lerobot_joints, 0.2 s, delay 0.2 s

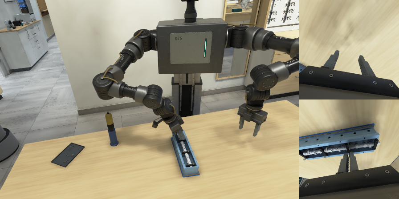R joints 70 27 -91 110 -59 -12 59, 421 -41 81, -6 46 -89, -96 -26 -7, 6. L joints 92 41 -113 127 -71 -12 127, 400 270 115, 0 0 -100, 73 69 0, 60. Torso joints 755. Base. Camera 1174 -75 744, -85 -13 -51, -12 99 -7
{"right_j1.pos": 69.6, "right_j2.pos": 26.6, "right_j3.pos": -91.4, "right_j4.pos": 109.7, "right_j5.pos": -58.8, "right_j6.pos": -11.9, "right_j7.pos": 58.8, "right_grip.pos": 5, "left_j1.pos": 92.0, "left_j2.pos": 41.3, "left_j3.pos": -113.1, "left_j4.pos": 126.7, "left_j5.pos": -71.3, "left_j6.pos": -11.6, "left_j7.pos": 126.6, "left_grip.pos": 55, "t1.pos": 754.5, "forward.pos": 0.0, "left.pos": 0.0, "turn_left.pos": 0.0}

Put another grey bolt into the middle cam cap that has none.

{"right_j1.pos": 69.5, "right_j2.pos": 26.8, "right_j3.pos": -91.4, "right_j4.pos": 109.4, "right_j5.pos": -58.7, "right_j6.pos": -11.6, "right_j7.pos": 58.3, "right_grip.pos": 0, "left_j1.pos": 92.0, "left_j2.pos": 41.3, "left_j3.pos": -113.1, "left_j4.pos": 126.6, "left_j5.pos": -71.3, "left_j6.pos": -11.6, "left_j7.pos": 126.5, "left_grip.pos": 55, "t1.pos": 754.5, "forward.pos": 0.0, "left.pos": 0.0, "turn_left.pos": 0.0}
